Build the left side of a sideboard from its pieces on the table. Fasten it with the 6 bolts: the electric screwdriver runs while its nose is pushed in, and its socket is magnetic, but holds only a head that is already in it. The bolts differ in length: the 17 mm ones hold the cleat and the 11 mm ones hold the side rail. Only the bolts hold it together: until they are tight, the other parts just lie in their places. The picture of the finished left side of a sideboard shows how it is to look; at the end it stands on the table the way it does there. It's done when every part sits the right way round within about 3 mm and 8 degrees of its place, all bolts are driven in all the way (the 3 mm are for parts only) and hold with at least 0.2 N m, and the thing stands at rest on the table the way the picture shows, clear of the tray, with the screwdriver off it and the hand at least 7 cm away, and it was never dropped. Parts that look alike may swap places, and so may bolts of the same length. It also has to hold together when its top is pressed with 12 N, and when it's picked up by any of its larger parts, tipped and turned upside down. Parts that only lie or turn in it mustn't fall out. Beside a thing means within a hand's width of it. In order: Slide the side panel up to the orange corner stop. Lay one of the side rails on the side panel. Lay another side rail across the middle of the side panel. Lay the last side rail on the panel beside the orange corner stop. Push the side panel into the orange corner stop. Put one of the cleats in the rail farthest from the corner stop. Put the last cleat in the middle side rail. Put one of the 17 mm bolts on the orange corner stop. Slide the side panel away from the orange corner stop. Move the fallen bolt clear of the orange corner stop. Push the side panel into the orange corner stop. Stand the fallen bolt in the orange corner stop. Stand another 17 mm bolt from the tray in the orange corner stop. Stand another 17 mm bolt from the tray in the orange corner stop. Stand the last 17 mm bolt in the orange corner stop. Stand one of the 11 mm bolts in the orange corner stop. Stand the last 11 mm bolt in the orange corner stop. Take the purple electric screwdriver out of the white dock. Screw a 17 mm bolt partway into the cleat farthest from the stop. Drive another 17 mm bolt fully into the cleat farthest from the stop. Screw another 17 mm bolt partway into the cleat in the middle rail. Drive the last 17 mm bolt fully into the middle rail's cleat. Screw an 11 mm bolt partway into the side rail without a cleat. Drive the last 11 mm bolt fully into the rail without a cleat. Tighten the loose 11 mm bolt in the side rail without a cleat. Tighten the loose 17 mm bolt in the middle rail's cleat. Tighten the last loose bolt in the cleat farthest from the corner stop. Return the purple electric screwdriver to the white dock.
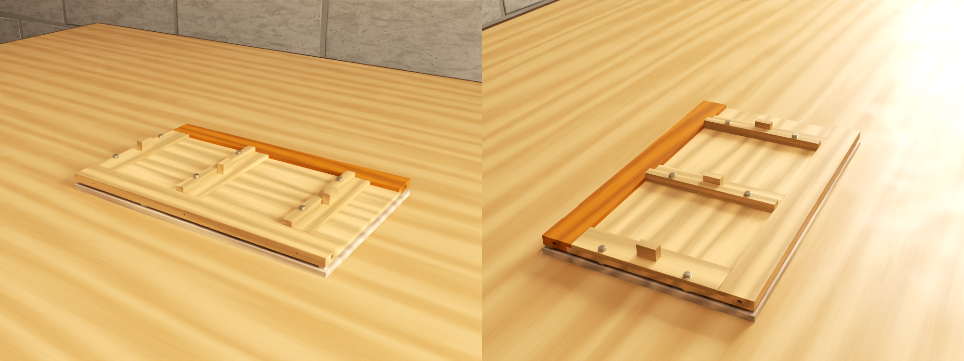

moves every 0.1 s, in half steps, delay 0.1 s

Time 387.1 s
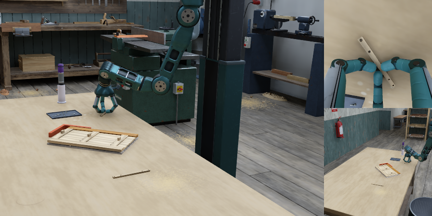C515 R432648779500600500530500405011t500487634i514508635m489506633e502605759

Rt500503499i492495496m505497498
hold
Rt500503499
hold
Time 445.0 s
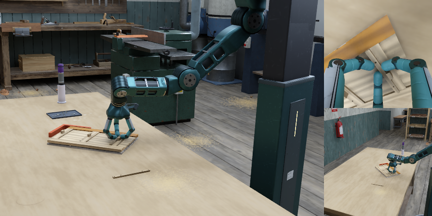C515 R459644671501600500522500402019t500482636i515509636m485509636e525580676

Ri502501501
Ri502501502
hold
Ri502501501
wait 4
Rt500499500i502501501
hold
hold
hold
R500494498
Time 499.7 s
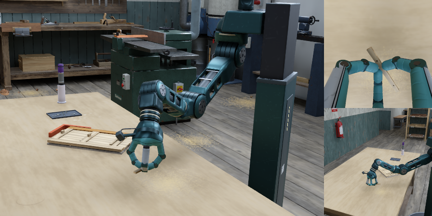C515 R489631563492600503504498600006t500492636i515509636m492504636e528596631

R414504548518474533500
R412504548520472535500
R410502548522470535500
R410500550524468535500
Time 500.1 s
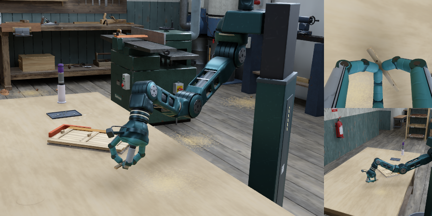C515 R471632573468594510488485598006t500492636i515509636m492504636e524596634

R410498550526466535500
R410498552530462535500
R410494552532460532500
R411490554534458532500
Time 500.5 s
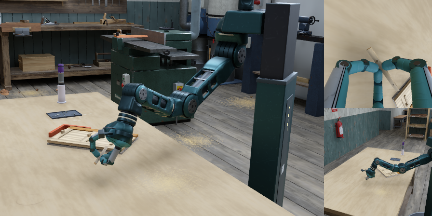C515 R451631583443580515471462588006t500492636i515509636m493504636e520597638

R415486554538456530500
R417484554542454530500
R419480554543450528500
R425480554547448524500
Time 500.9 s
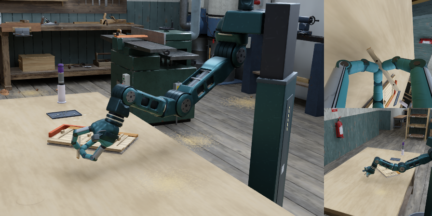C515 R432628595422561513458434562006t500492636i515509636m493504636e516598643

R430482551549448520500
R438486551551446516500
R447490553551446512500
R455494552550446506500
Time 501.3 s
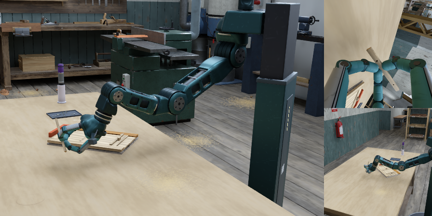C515 R416624606411546499454413517006t500492636i515509636m493504636e510597649

R463500556552446501500
R469502560552446497500
R479504563552448493500
R487502567554448489500
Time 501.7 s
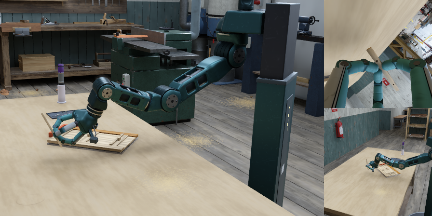C515 R408624617414548481459415467006t500492636i515509636m493504636e505597655

R495502570551448483500
R504504576551448479500
R510508584549450476500
R516512589547452470500
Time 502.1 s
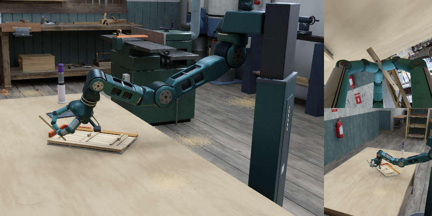C515 R407625631430565472472439426006t500492636i515509636m493504636e500594662

R523512593544454468500
R531512593540456466500
R536514590538458464500
R538514588534462464500
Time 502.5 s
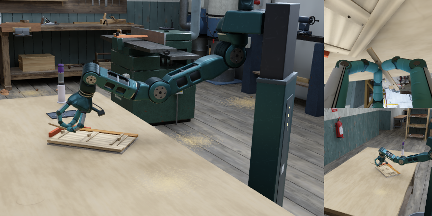C515 R412628651456587477491471405006t500492636i515509636m493504636e496591669

R538514584530466466500
R538516578526470467500
R538520572522474469500
R533526560517480473500
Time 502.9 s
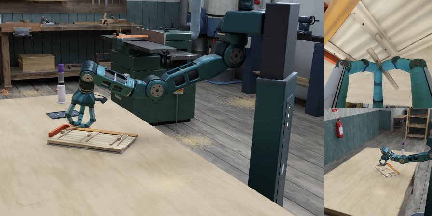C515 R421632669483598490512492401006t500492636i515509636m493504636e494591674

R524530547513486479500
R515526529509490486500
R509518516506494492500
R502510506
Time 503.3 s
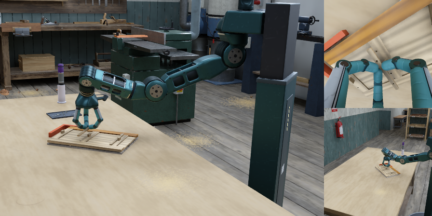C515 R427637680500600499523499403006t500492636i515509636m493504636e494593678

hold
hold
hold
hold
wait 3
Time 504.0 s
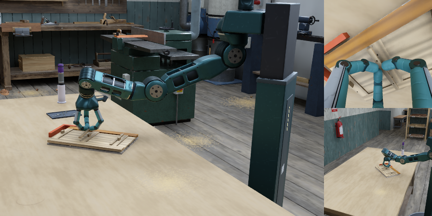C515 R427639680501600500524500403006t500492636i515509636m493504636e494593678

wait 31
Rt500503498m505497496
R502508500494500502500i495497497m504498497
R502518500488500505500t500502499i496498498
R502520500488500503500i497498498m503498498
R500514500t500501499
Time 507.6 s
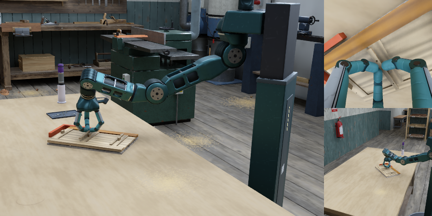C515 R427641680499600495524495403006t500492636i515509636m493504636e495595679

R500510500496500500500m502499498
R500510500i498499499
R500506502
R500504502
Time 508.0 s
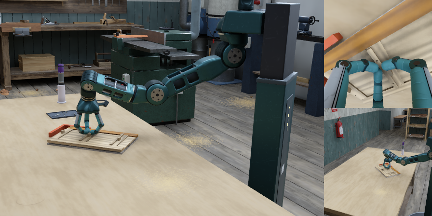C515 R427643680499600492524493403006t500492636i515509636m493504636e496597680

hold
R500502500
Rm501499500
R502502498
R500502496
hold
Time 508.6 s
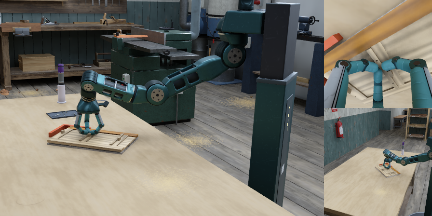C515 R427643680499600492524493403006t500491636i515509636m493504636e496597680

R498502498t500501500
R498502500
R498502502
hold
R500500502t500500499i497498499m501500499
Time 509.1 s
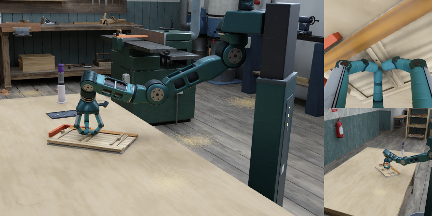C515 R427644680499600492524493403006t500491636i515509636m493504636e495596680

Rt500497500i497498500m497501500
Rt500490500i502501500m491505500
Rt500489500i503502500m490506500
Rt500492500
hold
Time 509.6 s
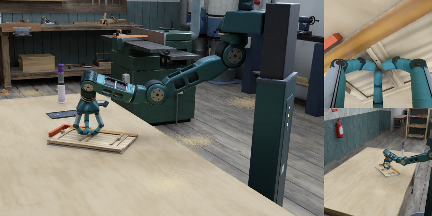C515 R427644680499600492524493403017t500483636i516509636m486508636e496597680

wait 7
Rt500499500i501500500
hold
hold
hold
R502496500
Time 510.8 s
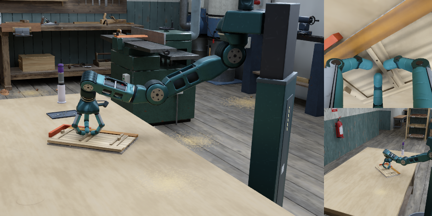C515 R427644680499600492524493403025t500479636i518511637m482510636e496597680

R502488498
R500476496
R499458488
R499444482
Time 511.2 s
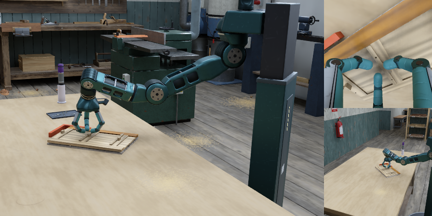C515 R427640679499600492524493403025t500479636i518511637m482510636e495596680

R499446482
R499460486
R502478492
hold
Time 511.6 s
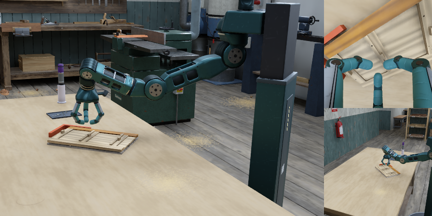C515 R427630676499600492524493403025t500479636i518511637m482510636e494591678

R500500500
hold
hold
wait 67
R500500502 B500500497
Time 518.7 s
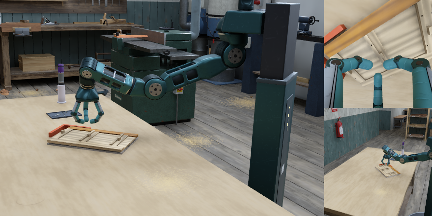C515 R427630676499600492524493403025t500479636i518511637m482510636e493591677

R499500512500502500500 B500500487
R500500532500506500500 B500500473
R499500554500510500500 B500500459
R501500566500512500500 B500500447
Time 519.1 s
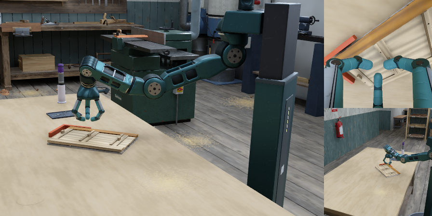C515 R427630688498600493516493402025t500479636i518511637m482510636e493591682

R505498566500512500500 B500500438
R509500558500510500500 B500500431
R510500548500508500500 B500500425
R510500536500506500500 B500500422
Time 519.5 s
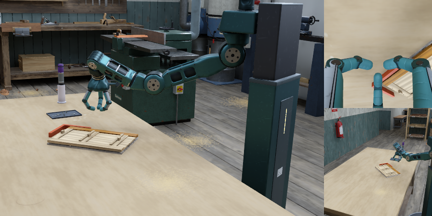C515 R433630730497600493490493401025t500479636i518511637m482510636e495592706

R509498526500506500500 B500500422
B500500425
R500498498502500500500 B500500428
R493500486 B500500436
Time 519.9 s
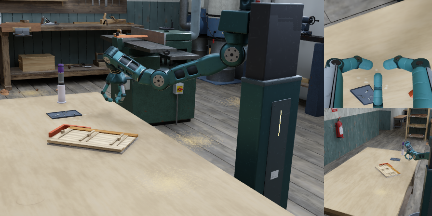C515 R449630768495600494465493407025t500479636i518511637m482510636e503593729

R487500477500496500500 B500500445
R478500467500492500500 B500500456
R470498457500490500500 B500500469
R463500450500488500500 B500500483
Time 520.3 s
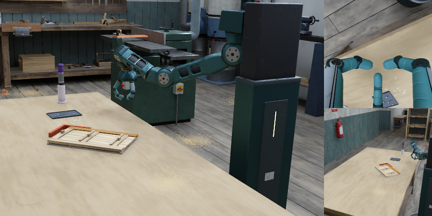C515 R459630783494600495455493411025t500479636i518511637m482510636e509592741

R459500444500488500500
R463500448500490500500
R474500463500492500500
R487500479
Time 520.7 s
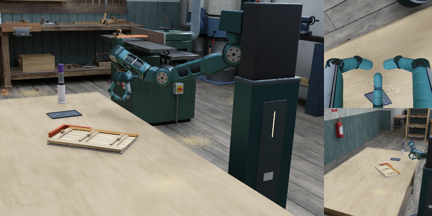C515 R453630775495600495460493409025t500479636i518511637m482510636e507591737

R494500490500498500500
hold
hold
hold
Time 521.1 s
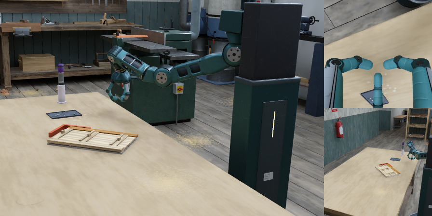C515 R452630773495600495462493408025t500479636i518511637m482510636e506590735

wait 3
B501500500
B506500500
B516500500
B527500500
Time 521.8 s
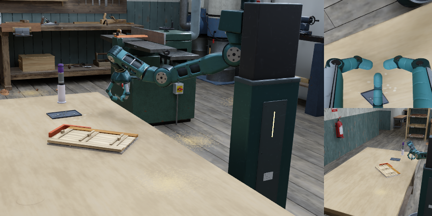C515 R452630773495600495462493408025t500479636i518511637m482510636e506590736

B538500500
B547500500
B555500500
B561500500
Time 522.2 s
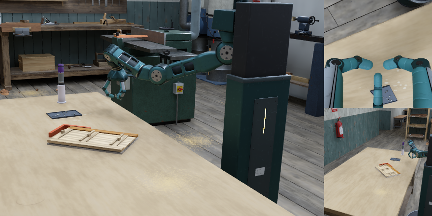C515 R445630786495600495462493408025t500479636i518511637m482510636e499590749

B566500500
B569500500
B570500499
B570500499
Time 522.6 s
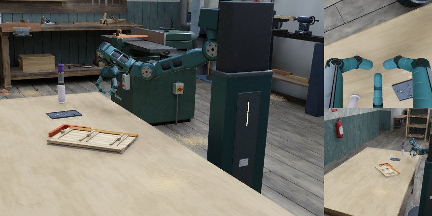C515 R433630811495600495462493408025t500479636i518511637m482510636e487590773

B567500500
B562500500
B556500500
B548500500
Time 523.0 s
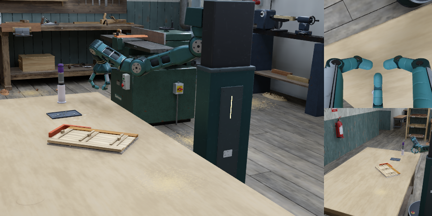C515 R420630836495600494462493408025t500479636i518511637m482510636e474590798

B539500500
B530500500
B519500500
B508500500
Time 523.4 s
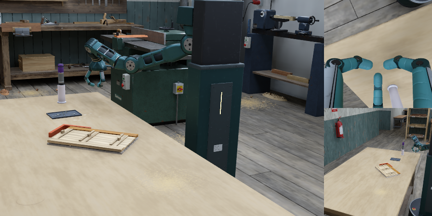C515 R412630852495600494462493408025t500479636i518511637m482510636e466590814

hold
hold
hold
hold
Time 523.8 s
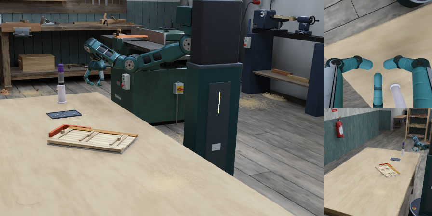C515 R411630853495600495462493408025t500479636i518511637m482510636e465590815

hold
hold
hold
hold
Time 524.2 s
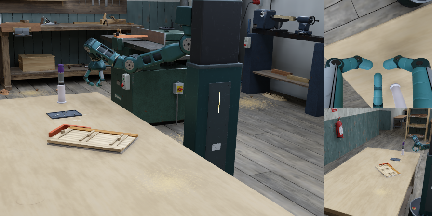C515 R411630853495600495462493408025t500479636i518511637m482510636e466590815

hold
hold
hold
R498498494500496500500
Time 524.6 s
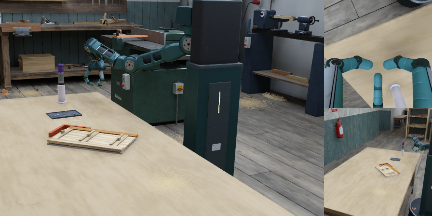C515 R411630853495600495462493408025t500479636i518511637m482510636e466590815

R493498486500492500500
R485496473498486500500
R476494459496478500500
R469490445496470500500
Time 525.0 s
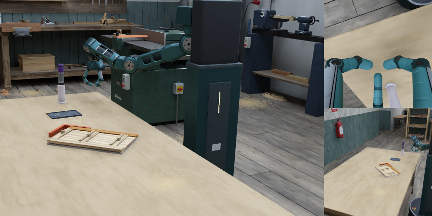C515 R409629849495600493469492405025t500479636i518511637m482510636e465591814

R467488436498464500500
R467486432498462500500
R469488431496462500500
R471488431496462500500
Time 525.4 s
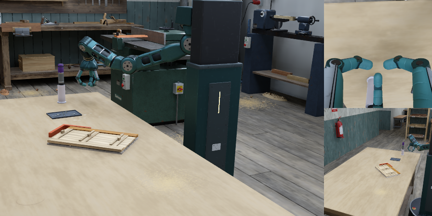C515 R402627836498600491494490401025t500479636i518511637m482510636e463590807

R471490431498462500500
R473490431500462500500
R475490431500462502500
R477488431500464502500
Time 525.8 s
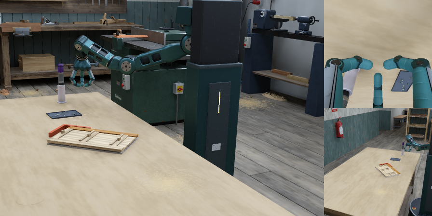C515 R397625821501599490522490403025t500479636i518511637m482510636e460590800

R477488431500464500500
R476488429500462502500
R480490429500462502500
R482490429502462502500
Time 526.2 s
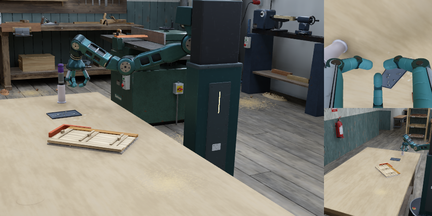C515 R392622806503600490547490412025t500479636i518511637m482510636e459589792

R485488431502464502500
R486488429502462502500
R488490426502462502500
R488490426502462504500
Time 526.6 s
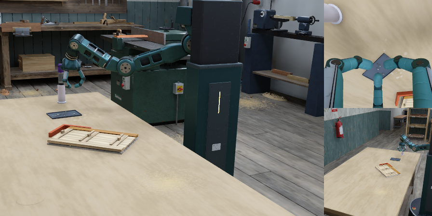C515 R389620791504600494569492429025t500479636i518511637m482510636e459589784

R488490428502464504500
R490490428504464504500
R492490426504464506500
R495492432504466506500
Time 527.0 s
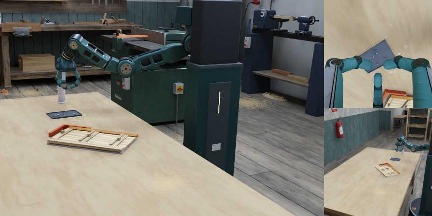C515 R387618776503600497586496449025t500479636i518511637m482510636e459589777

R497492442504470504500
R498494458502478504500
R499496472500486502500
R499500486500494500500
